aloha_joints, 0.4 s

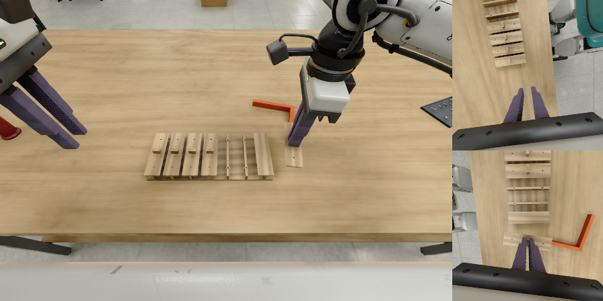R joints 89 41 -76 112 -86 103 -8, 406 -157 88, -1 0 -100, 99 -16 -1, 7. L joints 103 63 -75 121 110 -109 -28, 350 269 168, 0 0 -100, -100 0 0, 21. Torso joints 217. Base. Camera 142 0 415, 58 0 -82, 0 -100 0
[1.793, 1.103, -1.304, 2.117, 1.912, -1.908, -0.488, 0.16, 1.551, 0.707, -1.330, 1.959, -1.494, 1.791, -0.148, 0.05, 0.217, 0.000, 0.000, 0.000]

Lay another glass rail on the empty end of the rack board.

[1.788, 1.107, -1.306, 2.122, 1.907, -1.902, -0.489, 0.16, 1.553, 0.471, -1.372, 1.863, -1.531, 1.757, -0.156, 0.00, 0.220, 0.000, 0.000, 0.000]
